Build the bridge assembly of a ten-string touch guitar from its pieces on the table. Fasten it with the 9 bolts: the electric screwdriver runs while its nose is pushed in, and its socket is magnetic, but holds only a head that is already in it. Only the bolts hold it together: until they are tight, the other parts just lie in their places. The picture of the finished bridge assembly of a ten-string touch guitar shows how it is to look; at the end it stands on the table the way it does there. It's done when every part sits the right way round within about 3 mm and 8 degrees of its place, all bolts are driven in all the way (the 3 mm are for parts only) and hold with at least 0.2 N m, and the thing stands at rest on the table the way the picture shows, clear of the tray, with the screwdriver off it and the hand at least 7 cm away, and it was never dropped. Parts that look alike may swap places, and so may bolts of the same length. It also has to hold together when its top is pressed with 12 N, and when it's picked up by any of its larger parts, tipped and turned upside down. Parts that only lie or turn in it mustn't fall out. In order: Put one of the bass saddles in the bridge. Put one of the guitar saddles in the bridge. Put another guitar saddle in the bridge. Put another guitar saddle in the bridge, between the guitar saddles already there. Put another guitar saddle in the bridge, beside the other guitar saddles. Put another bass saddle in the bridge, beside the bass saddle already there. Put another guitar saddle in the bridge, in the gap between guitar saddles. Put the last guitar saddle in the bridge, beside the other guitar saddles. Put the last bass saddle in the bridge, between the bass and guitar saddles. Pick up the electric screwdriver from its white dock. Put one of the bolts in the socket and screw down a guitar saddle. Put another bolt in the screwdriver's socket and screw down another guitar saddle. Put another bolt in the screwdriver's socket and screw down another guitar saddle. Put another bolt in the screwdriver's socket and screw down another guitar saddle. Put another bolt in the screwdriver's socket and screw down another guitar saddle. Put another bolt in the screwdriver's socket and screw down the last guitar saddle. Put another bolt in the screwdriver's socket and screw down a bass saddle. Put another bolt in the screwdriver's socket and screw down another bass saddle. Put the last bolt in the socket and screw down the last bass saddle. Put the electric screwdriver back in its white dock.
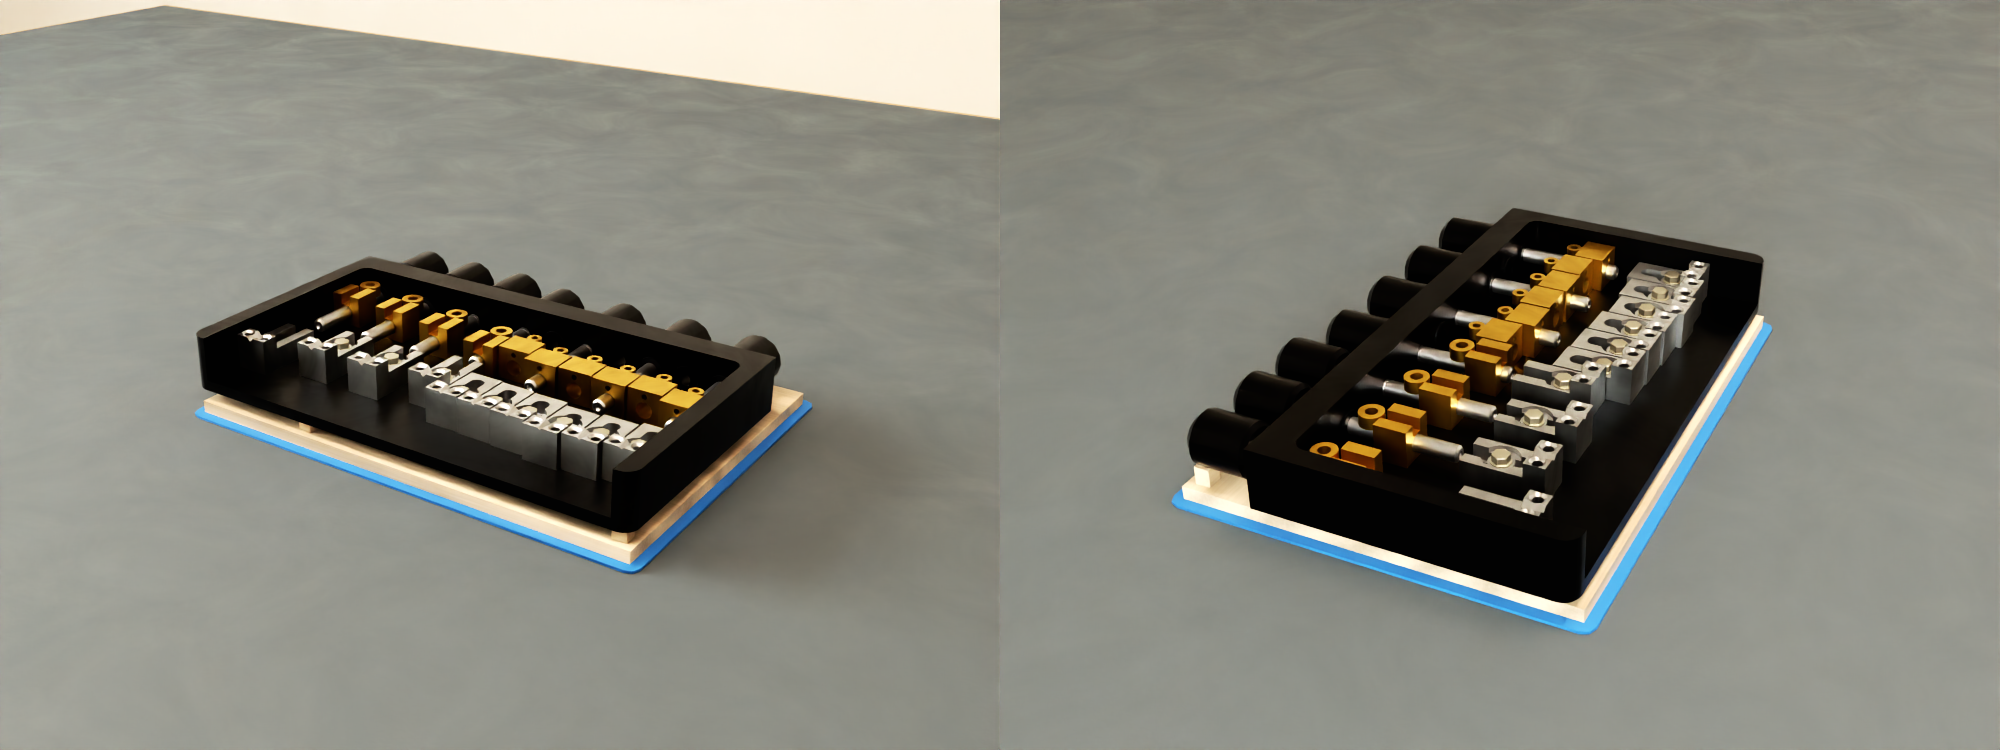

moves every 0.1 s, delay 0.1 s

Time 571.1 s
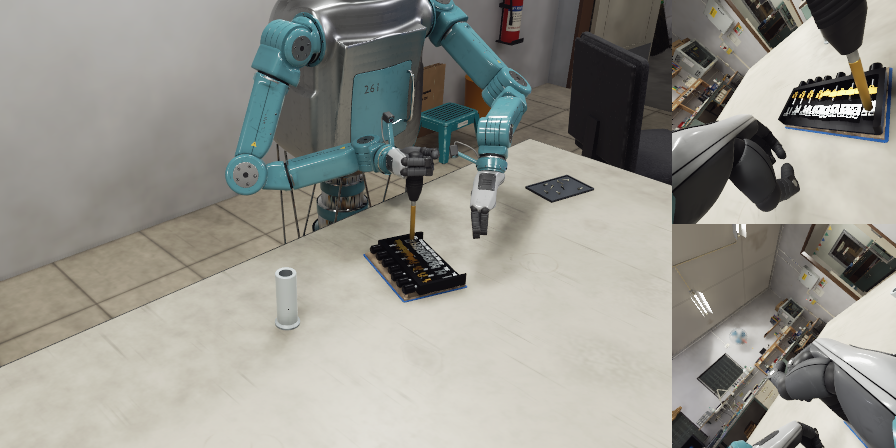C528 R561646598594489468468493406000t537564602i520534573m505533572e455667630 L582687595500600500522500598003t518466607i518440608m506457574e611638687

R501504500
R501504500
hold
hold
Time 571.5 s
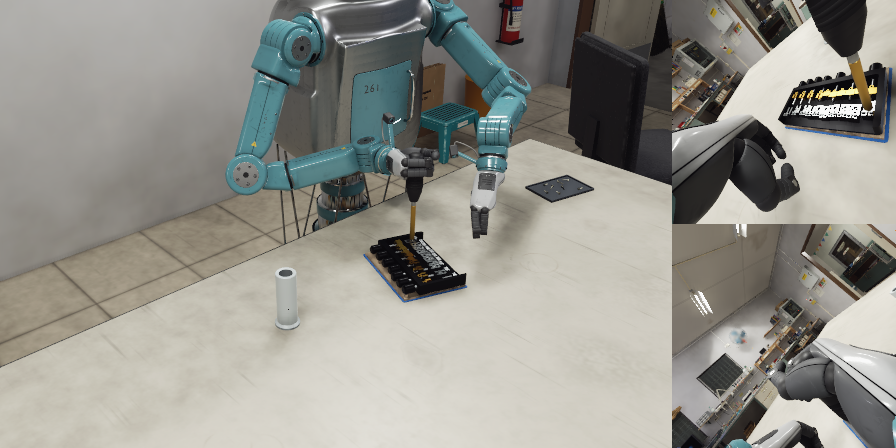C528 R561647598594489468468493406000t537564602i520534573m505533572e455667630 L582687595500600500522500598003t518466607i518440608m506457574e611638687

hold
hold
hold
R500501500
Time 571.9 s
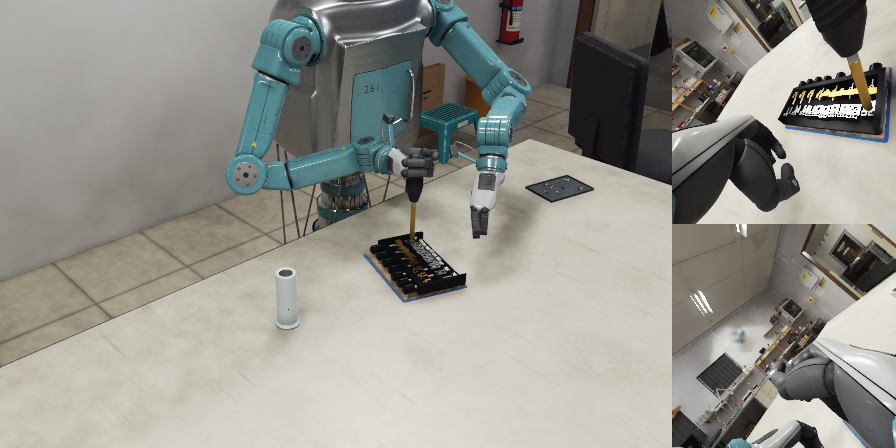C528 R561647598594490468468493406000t537564602i520534573m505533572e455667630 L582687595500600500522500598003t518466607i518440608m506457574e611638687

R500499500
R499498500
hold
R500499500
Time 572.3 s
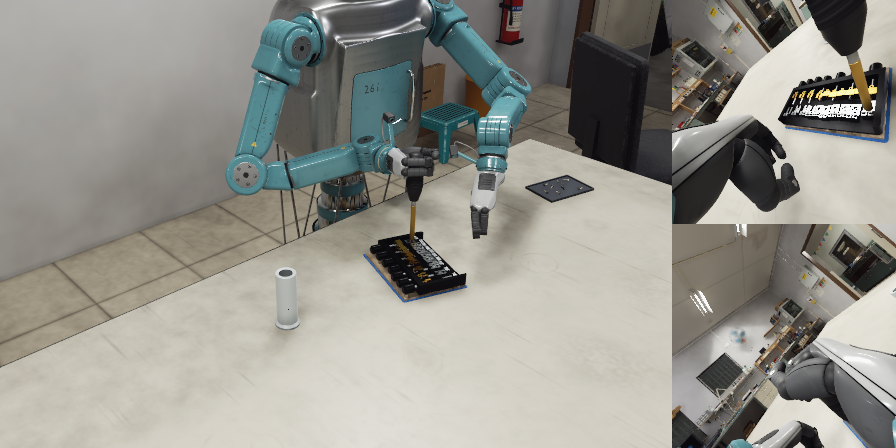C528 R561646598594490468468493406000t537564602i520534573m505533572e455667630 L582687595500600500522500598003t518466607i518440608m506457574e611638687

hold
hold
hold
Rm501511486
R500501500
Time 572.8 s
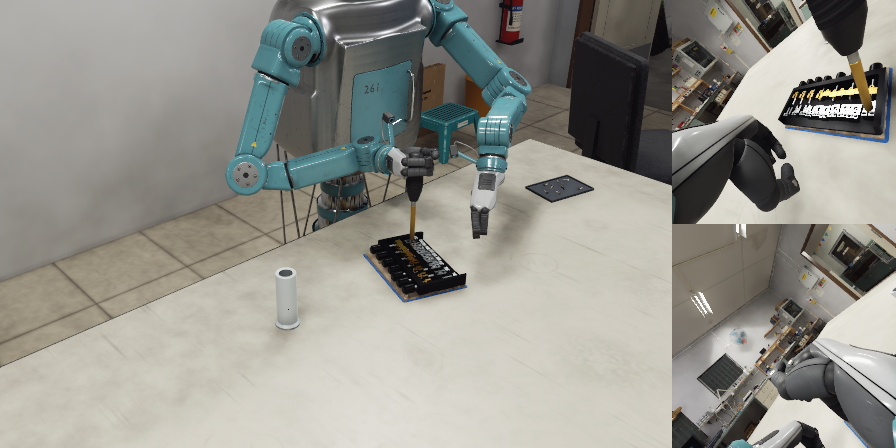C528 R561646598594489468468493406000t537564602i519534573m505533572e455667630 L582687595500600500522500598003t518466607i518440608m506457574e611638687

R501503500
R501505500
R501505500
R500504500
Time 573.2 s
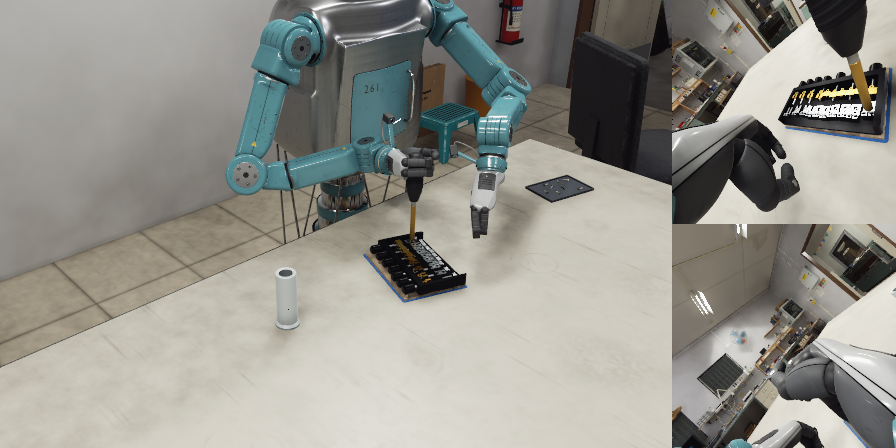C528 R561647598594489468468493406000t537564602i520534573m506533572e455667630 L582687595500600500522500598003t518466607i518440608m506457574e611638687

hold
hold
R500504500
hold
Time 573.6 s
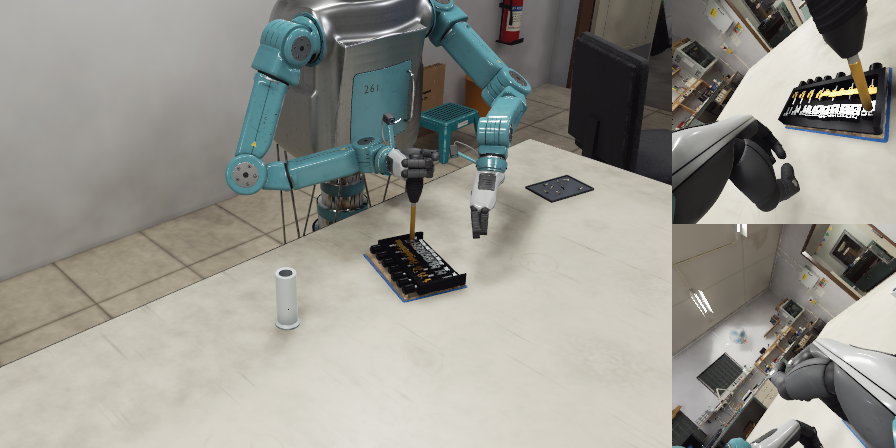C528 R561647598594490468468493406000t537564602i520534573m506533572e455667631 L582687595500600500522500598003t518466607i518440608m506457574e611638687

hold
Rm500511485
R500503499
hold
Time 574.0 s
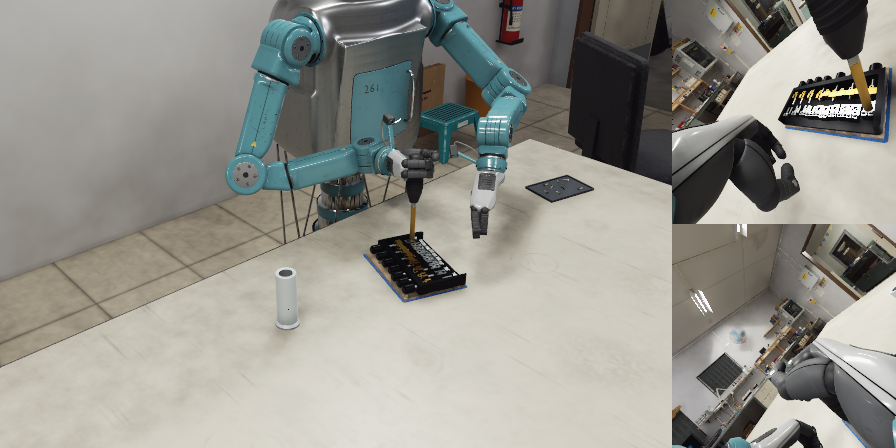C528 R561647598594490468468493406000t537564602i520534573m506533572e455667631 L582687595500600500522500598003t518466607i518440608m506457574e611638687

R500503500
hold
hold
R499504500
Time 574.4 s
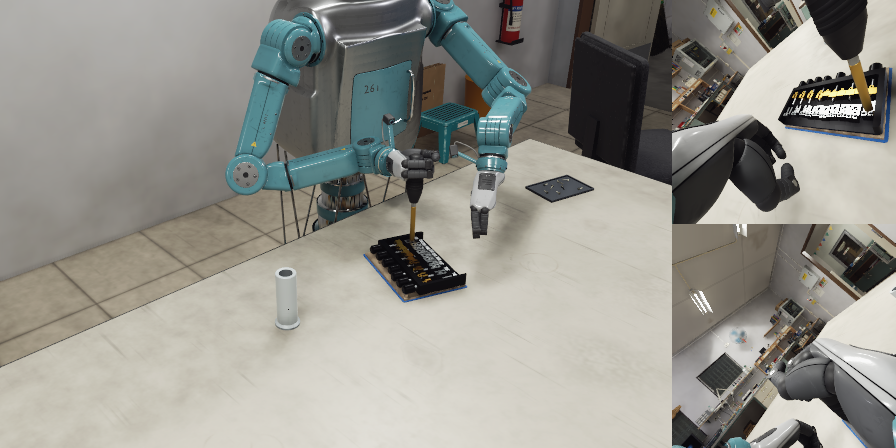C528 R561648598594490468468493406000t537564602i520534573m506533572e455667631 L582687595500600500522500598003t518466607i518440608m506457574e611638687

hold
R500504500m500511485
hold
hold
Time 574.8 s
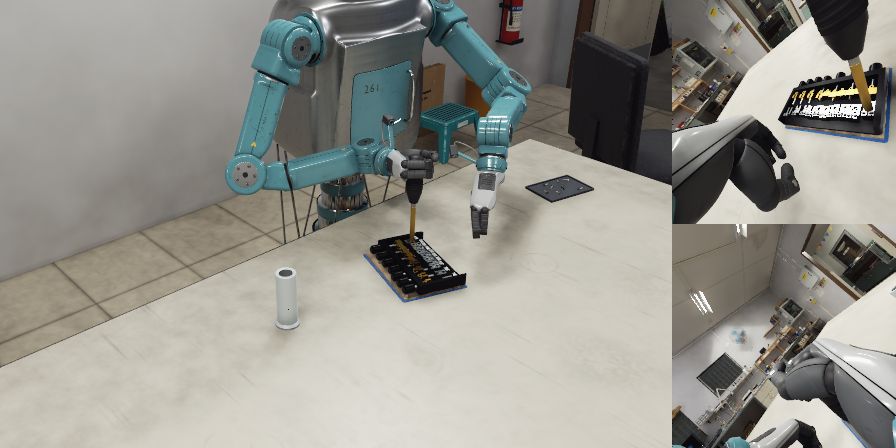C528 R561648598594490468468493406000t537564602i520534573m506533572e455667631 L582687595500600500522500598003t518466607i518440608m506457574e611638687

hold
hold
R500504500
hold
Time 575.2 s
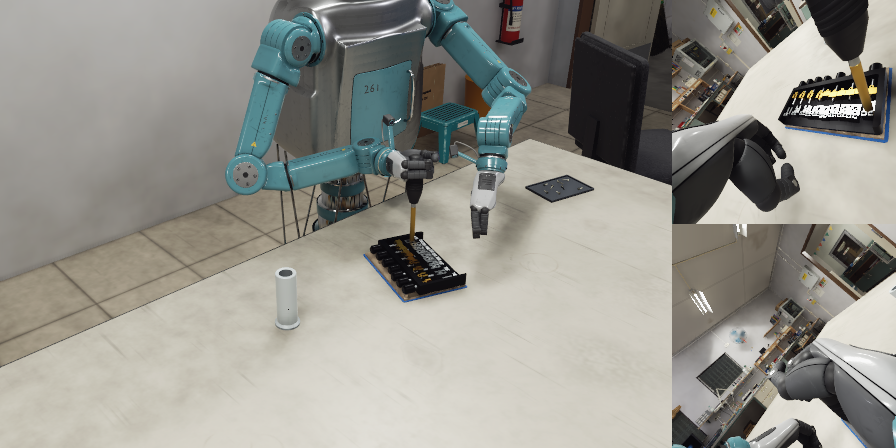C528 R561648598594490468468493406000t537564602i520534573m506533572e455667631 L582687595500600500522500598003t518466607i518440608m506457574e611638687

R500504499
hold
Rm499511485
hold
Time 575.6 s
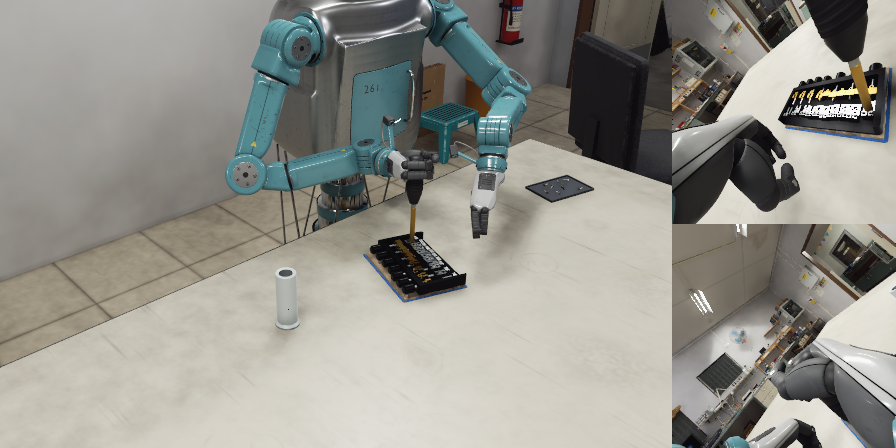C528 R561648598594490468468493406000t537564602i520534573m506533572e455667631 L582687595500600500522500598003t518466607i518440608m506457574e611638687

Ri502510483
hold
hold
Rm500511486
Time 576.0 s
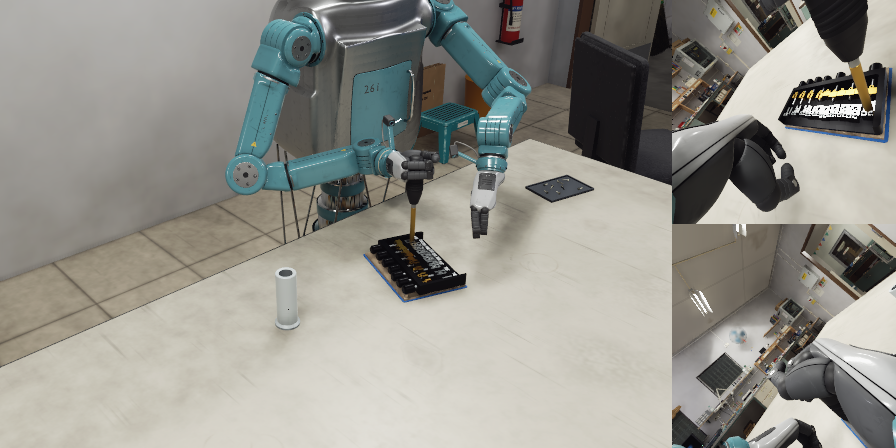C528 R561648598594490468468493406000t537564602i519534573m505533572e455667631 L582687595500600500522500598003t518466607i518440608m506457574e611638687

hold
R499501500
R498498500
R499498500m501511486
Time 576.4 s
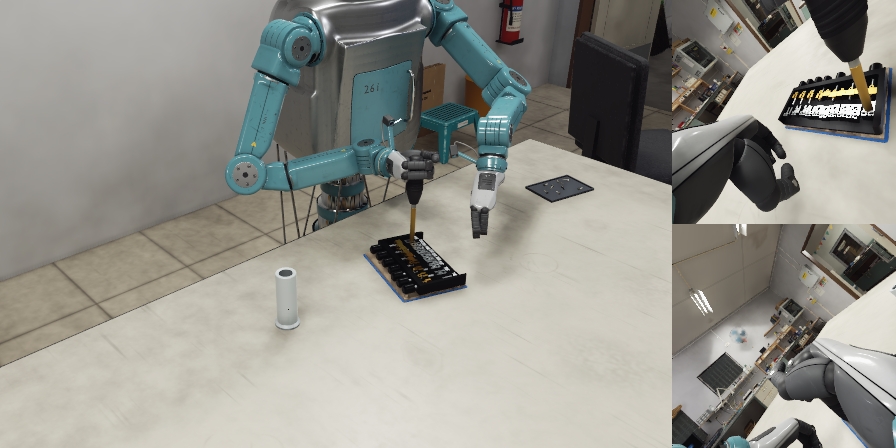C528 R561648598594490469468493405000t537563602i519534572m505533571e455667631 L582687595500600500522500598003t518466607i518440608m506457574e611638687

Ri502510484
hold
hold
hold
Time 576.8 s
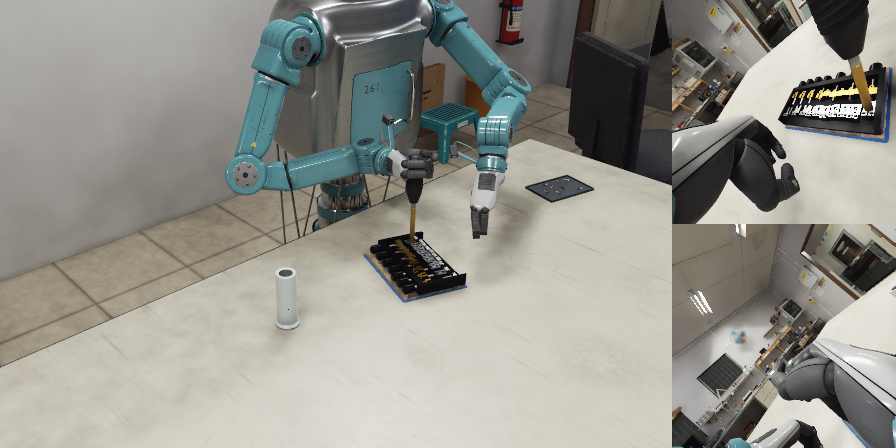C528 R561648598594489468468493406000t537563602i519534572m506533571e455667631 L582687595500600500522500598003t518466607i518440608m506457574e611638687

Rt498503499
Rt497503499
hold
hold
hold
Rt498502499
hold
hold
Ri502511485m500511486
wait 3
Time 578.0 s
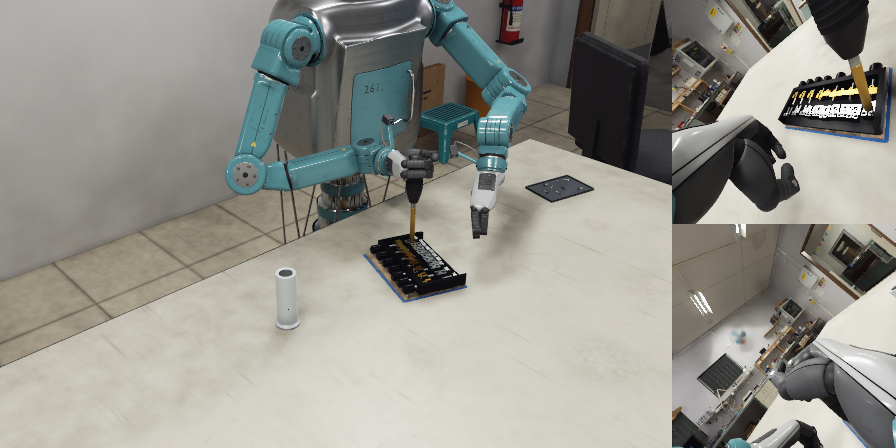C528 R561647598594489468468493406000t536564602i519534573m505533571e455667631 L582687595500600500522500598003t518466607i518440608m506457574e611638687

hold
Rt497503499
hold
Rt496504498
Ri503510484
hold
hold
Rt498502499
Rt499502499
hold
hold
Rt498502499
hold
hold
hold
hold
hold
hold
hold
hold
hold
hold
hold
hold
hold
hold
hold
Rm501511487
hold
hold
hold
hold
Rm500511486
hold
Ri502510484
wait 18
Rm500511485
hold
hold
hold
